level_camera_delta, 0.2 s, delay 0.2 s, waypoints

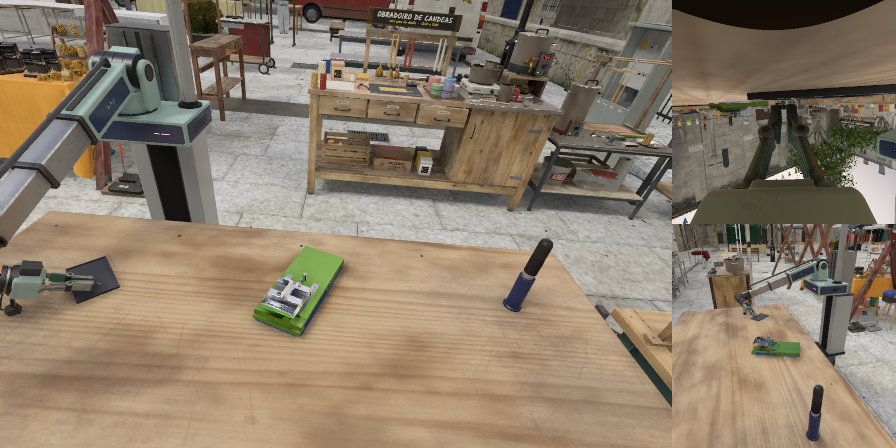R -582 656 614, 75 47 47, -53 -1 85, 6. Base. Camera 686, 4 57 82, 100 -8 0

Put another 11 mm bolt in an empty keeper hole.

R576458509490499516494 B500500500
